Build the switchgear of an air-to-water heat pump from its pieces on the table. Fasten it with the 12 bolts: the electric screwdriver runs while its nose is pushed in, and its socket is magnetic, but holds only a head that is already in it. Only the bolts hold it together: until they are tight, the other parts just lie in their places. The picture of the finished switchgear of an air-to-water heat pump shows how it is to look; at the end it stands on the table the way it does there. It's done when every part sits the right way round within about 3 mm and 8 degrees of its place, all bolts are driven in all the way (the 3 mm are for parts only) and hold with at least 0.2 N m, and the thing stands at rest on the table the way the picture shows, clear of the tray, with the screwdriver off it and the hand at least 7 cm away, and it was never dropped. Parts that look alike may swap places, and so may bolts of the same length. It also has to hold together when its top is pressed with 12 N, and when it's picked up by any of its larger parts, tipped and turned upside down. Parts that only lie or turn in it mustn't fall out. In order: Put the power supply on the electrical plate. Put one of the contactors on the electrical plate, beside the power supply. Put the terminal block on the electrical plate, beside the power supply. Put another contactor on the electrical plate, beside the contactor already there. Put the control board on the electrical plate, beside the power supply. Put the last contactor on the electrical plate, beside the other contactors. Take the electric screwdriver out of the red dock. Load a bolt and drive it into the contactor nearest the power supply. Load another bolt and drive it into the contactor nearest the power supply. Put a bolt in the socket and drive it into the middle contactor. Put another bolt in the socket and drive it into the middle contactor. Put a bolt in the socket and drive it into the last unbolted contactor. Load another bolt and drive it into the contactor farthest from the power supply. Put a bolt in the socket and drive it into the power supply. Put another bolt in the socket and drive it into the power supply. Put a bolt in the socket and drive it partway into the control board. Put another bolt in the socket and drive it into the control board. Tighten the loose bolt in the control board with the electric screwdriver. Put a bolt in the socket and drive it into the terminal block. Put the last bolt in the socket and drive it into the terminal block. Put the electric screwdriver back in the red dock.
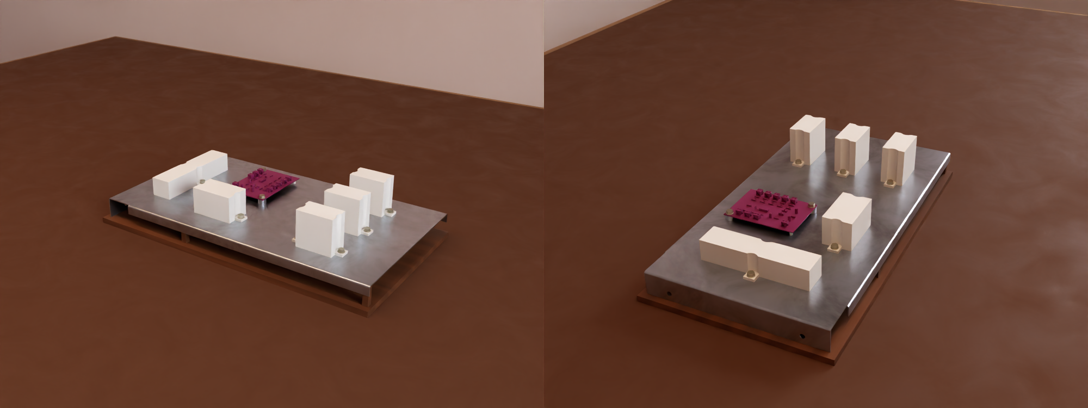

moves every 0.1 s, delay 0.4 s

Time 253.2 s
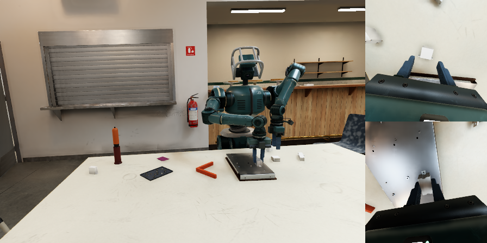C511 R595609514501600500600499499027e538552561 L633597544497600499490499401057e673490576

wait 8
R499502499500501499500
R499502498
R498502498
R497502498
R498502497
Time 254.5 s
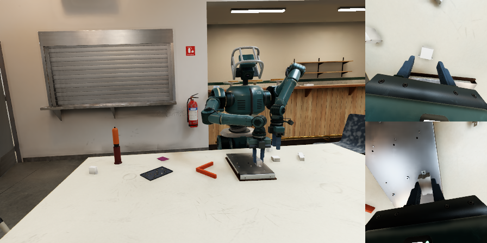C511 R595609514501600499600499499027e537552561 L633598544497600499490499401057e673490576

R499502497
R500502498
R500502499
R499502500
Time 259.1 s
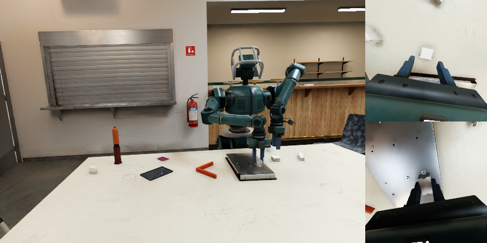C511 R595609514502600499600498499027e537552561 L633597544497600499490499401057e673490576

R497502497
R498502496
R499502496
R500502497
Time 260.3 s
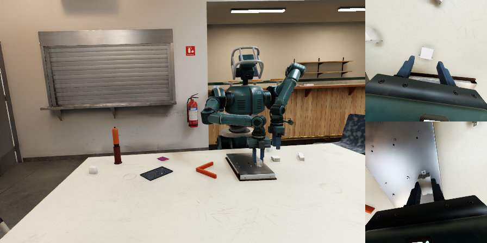C511 R595609514502600499600498499027e537552561 L633597544497600499490499401057e673490576

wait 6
R499503498
R499502498
R498502497
R497502496
R499502496
R501502497499501501500
R501502499
R500502501
R498502501
R497502500
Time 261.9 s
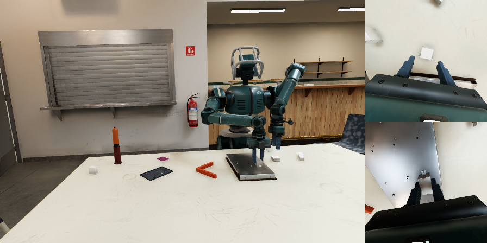C511 R595609514503600499600497499027e537552561 L633597544497600499490499401057e673490576

R498503499
R499503498
hold
R499503498
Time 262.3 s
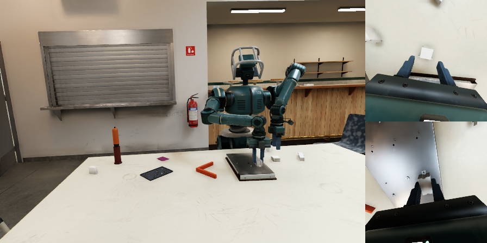C511 R595609514502600498600498499027e536552561 L633598544497600499490499401057e673490576

hold
hold
hold
hold
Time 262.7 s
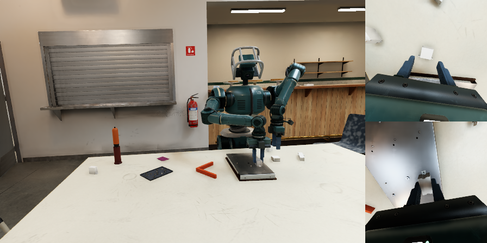C511 R595609514502600499600498499027e537552561 L633597544497600499490499401057e673490576

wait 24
L499500500
L498499501501502501500e506503499
L497497502501504502500
L497495503502506503500e517505497
L495492503502509505500
L495490503502511506500e528509496
L495487503501513507500e533512497
L497482500500515508500e538514499
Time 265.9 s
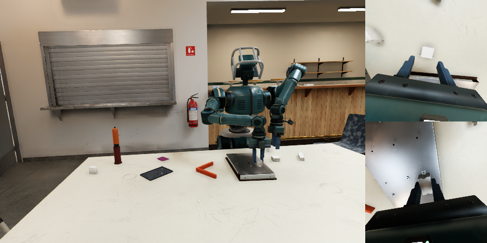C511 R595609514502600499600498499027e537553561 L632597545496600500487500401057e674491576

L500478497498516509500e541516501
L505474492495516510500e545518504
L511472489493515509500e546520508
L518470485490514508500e547523512
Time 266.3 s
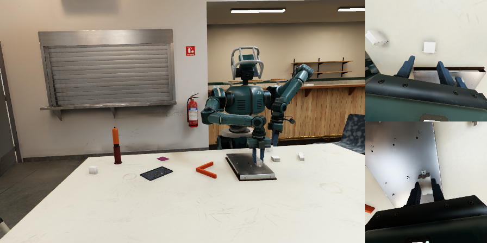C511 R595609514502600499600498499027e537552561 L630592546488599504472500404057e686494575

L526468481488513507500e548525516
L535467478486511505500e546525520
L545466476484509503500e545525525
L553467477483506500500e543525529
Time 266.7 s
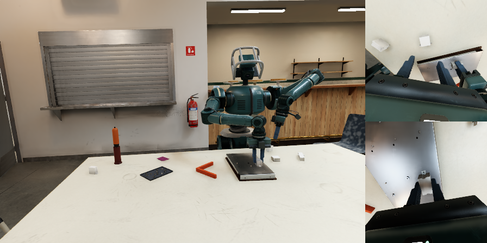C511 R595609514502600499600498499027e537553561 L633582543476597501451489414057e704502577

L561469479483503497500e539525532
L567470483483500495500e535523535
L570473488484498493500e530520537
L570475493486497491500e525517537
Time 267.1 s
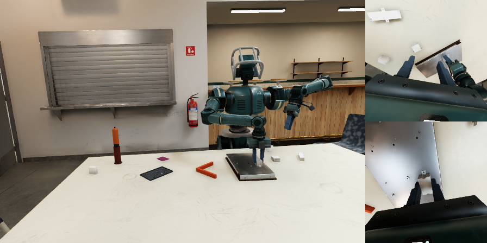C511 R595609514502600499600498499027e537553561 L647568535467593486439468427057e724512586

L570477498488495490500e521516536
L566479503490494490500
L560482507492494490500e514510531
L552484509493494491500
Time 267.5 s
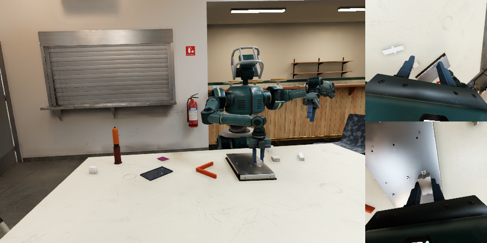C511 R595609514502600499600498499027e537553561 L675555529473589464435455438057e739522601

L541489509496495492500
L532491508497496494500
L521494505498497496500
L510497502
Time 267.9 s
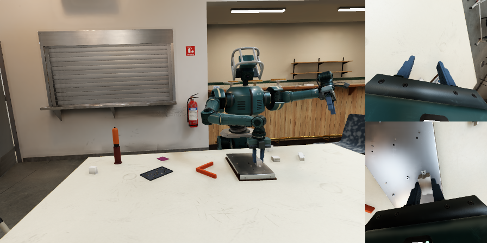C511 R595609514502600499600498499027e537553561 L703545530489585449433455440057e747527616

L502499500500499499500
hold
hold
L500501499
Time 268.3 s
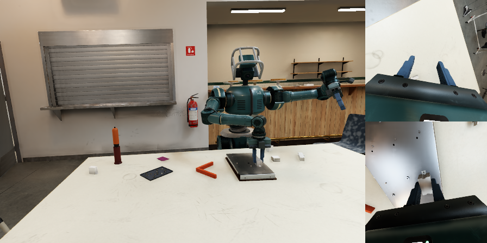C511 R595609514502600499600498499027e537553561 L718541534500583444433458439057e749529624

hold
hold
hold
hold
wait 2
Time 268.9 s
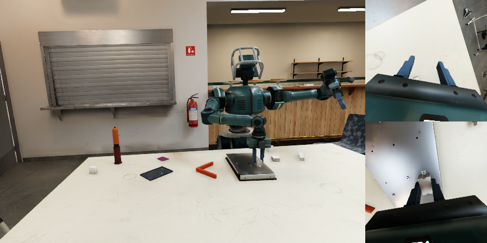C511 R595609514502600499600498499027e537553561 L718541535501583444433459438057e749529624

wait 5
R499503498500501500515
R499503498500501500511
hold
hold
hold
hold
R500498500 L497502500
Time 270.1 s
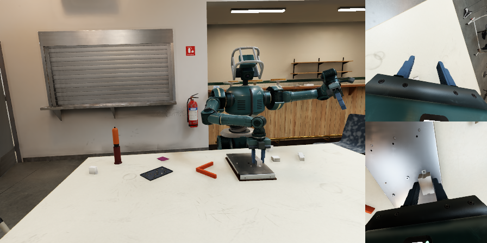C511 R595610513502600499600498498038e537553561 L718541534501583444433459438057e749529624

R500490500 L491507502502499501500
R499480500 L482513503504497502500
R499472500 L471520504506495504500
R497467502500503500500 L464526504507493504500
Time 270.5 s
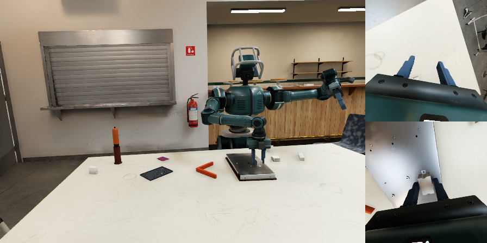C511 R595610513502600499600498498038e537553561 L718541534501583444433459438057e749529624

R490466508500514500500 L460528505508493504500
R482469515500526500500 L458528505509493505500
R478478519501534500500 L458527505509492505500
R477486521501538500500 L458528505509492504500
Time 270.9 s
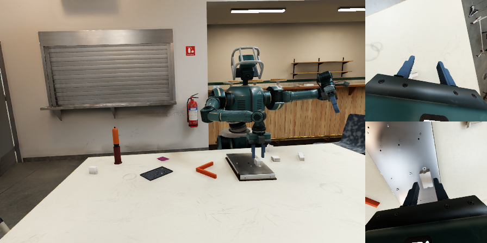C511 R595601513502600498600498498038e536549560 L709548536500586449438460432057e748529620

R476491522501539501500 L458529505508492504500
R476493522501539501500 L458530505508492504500
R476492522500539500500 L458529505508492503500
R474492523500540500500 L458528505509492503500
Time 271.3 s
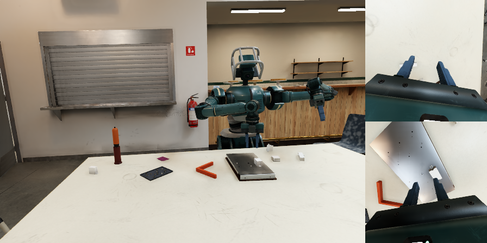C511 R587589520501600498591498459038e528545563 L691559537500592461449466421057e744529609

R472492523501541500500 L458527504509492503500
R473492522501539500500 L459527504508492503500
R474491522500539500500 L460528505508492502500
R474492522500539500500 L459528506508492502500
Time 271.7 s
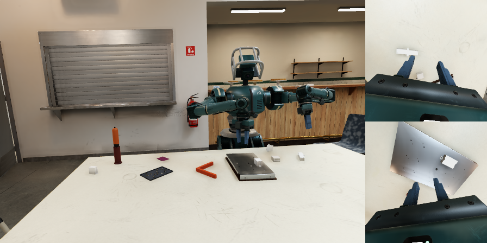C511 R577586529500600498554498416038e517545569 L673572539499596472461474412057e736531594

R475493520501537500500 L460527506508492502500
R478494518501533500500 L460527506508492502500
R485495513501524500500 L461525505508492502500
R491497508500515501500 L464522505507493501500
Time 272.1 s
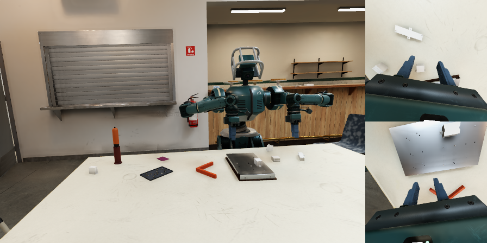C511 R565582538499600498499498400038e505544578 L656583541499599484473484405057e724536581

R496499504500507501500 L473517504505494501500
L481512503504496501500
L491505501
L498502501500500500500
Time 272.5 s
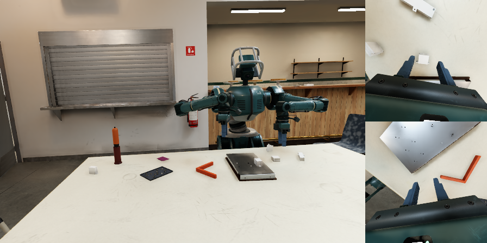C511 R557580545499600500458499409038e497543587 L639594543498600496485496401057e710543572

hold
hold
hold
hold
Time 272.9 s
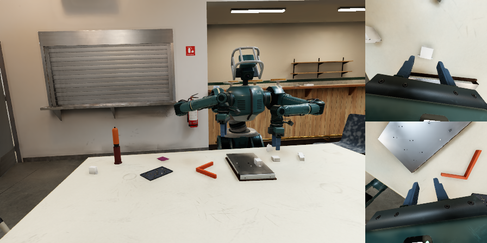C511 R556580546498600499455499411038e497542588 L632598544497600500489500401057e702546569

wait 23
L501507499
L502515499500499500500
L503524499
L503528499
L502527500
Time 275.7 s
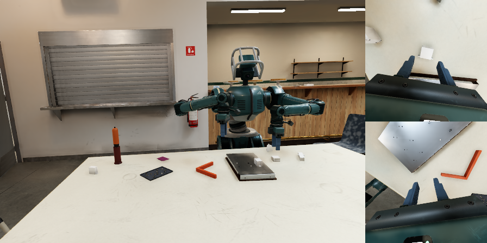C511 R556580546498600500455499411038e497542588 L632599544497600500489500401057e702546569

L501522500
L500516500
L500511500
L500506501
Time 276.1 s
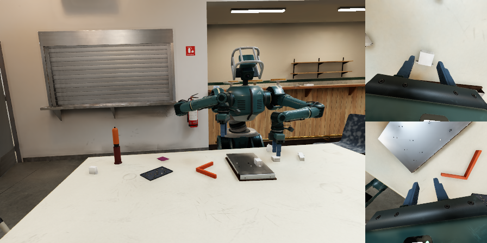C511 R556580546498600500455499411038e497542588 L633609544497600500490500400057e703550570

hold
hold
L500499499500499500472
hold
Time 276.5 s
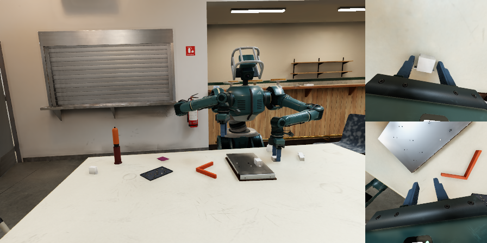C511 R556580546498600500455499411038e497542588 L633615544497600500490500400057e702554570

L500500500500500500500
hold
hold
hold
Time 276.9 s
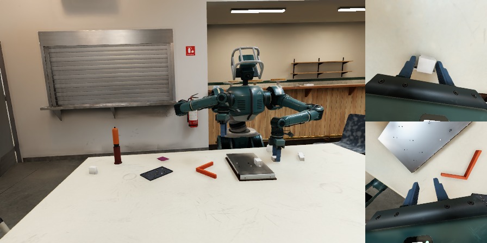C511 R556580546498600500455499411038e497542588 L633615544497600500491500400047e702554570

hold
L500500500500500500490
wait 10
L500494500
L500484500
L500472499500502500500
L500462499500506500500
L499460499500514502500
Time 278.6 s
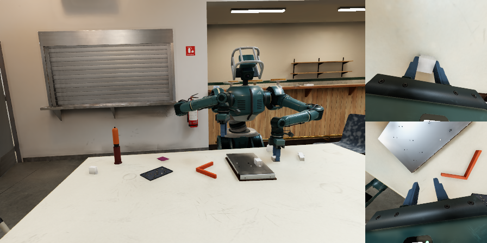C511 R556580546498600500455499411038e497542588 L633615544497600500490500400037e702554570

L497465500499525503500
L496472501499533505500
L496477501498537505500
L496480500497539505500
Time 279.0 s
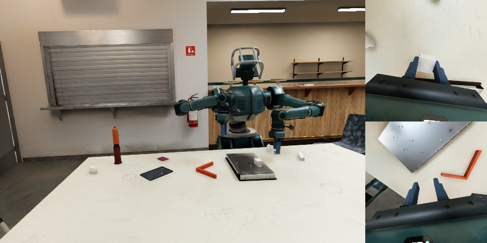C511 R556580546498600500455499411038e497542588 L633602543497600500484499401037e703549569

R500500500500500500505 L496483499496539505500
R504499499501503497500 L495485499495539506500
R511497499501506493500 L494486500495539506500e505494502
R521495499501511487500 L494486500494538506500
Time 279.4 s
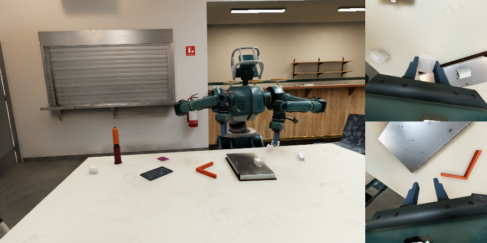C511 R556580546498600500455499411038e497542588 L632591543490600501440495420037e705544570

R530494498503517482500 L495487500493538505500
R536493497506521478500 L496489500492538505500
R541491496508523475500 L495488499491539506500
R543489497510523473500 L495487499490538506500
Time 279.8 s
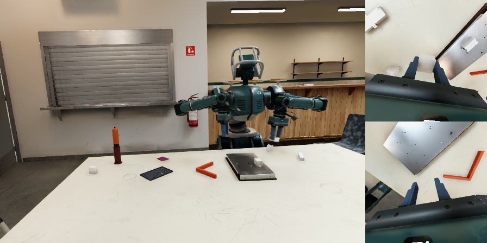C511 R560579545505600501450503414043e497542588 L630584542482598502407484466037e707541570

R544488496512522473500 L495487500489538505500
R544487496515521473500 L496487500488538505500
R543486495517520473500 L496487500488538505500
R541487495518517474500 L496487499488537505500
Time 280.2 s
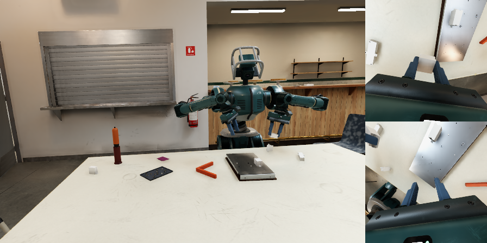C511 R575576544537593504431530434043e497545588 L628579542475597502406475522037e709540571

R540487495519516474500 L495488499486537505500
R537490496518513478500 L495489500485537505500
R533494498514509483500 L494491501485535505500
R527499500508505489500 L493495500488528504500
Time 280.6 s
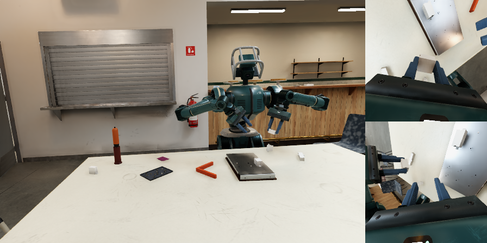C511 R594570543571571506435568467043e499550587 L626574541469595501434478572037e710540572

R521504501504502495500 L493503500492520502500
R513504501 L494505500496511501500
R505503500 L497503500498504501500
R501501500500500500500
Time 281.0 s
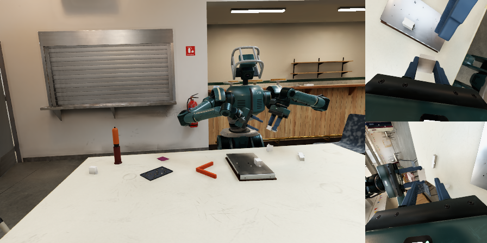C511 R609566542589546507455589495043e503558586 L623569541462592499481493598037e711541572

hold
hold
hold
hold
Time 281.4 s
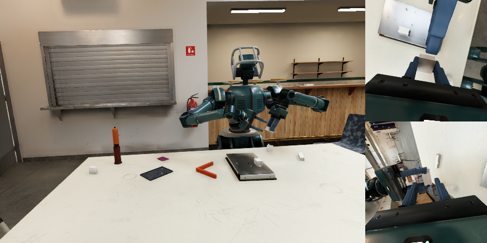C511 R614567542590543507457590498043e505561584 L621570541460592499494499600037e710543572

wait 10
R503502500
R508506500501500499500
R513508500
R516509500
R515507501
R511505500
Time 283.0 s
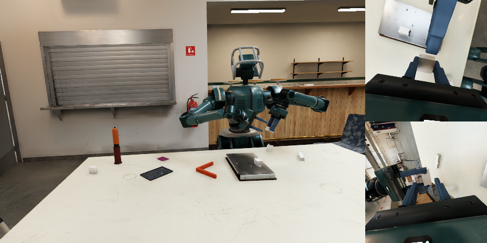C511 R614568542590543507457590498043e506561584 L621570541460592499494499600037e711543572

R506502500500501500500
R503501500
hold
R500500500
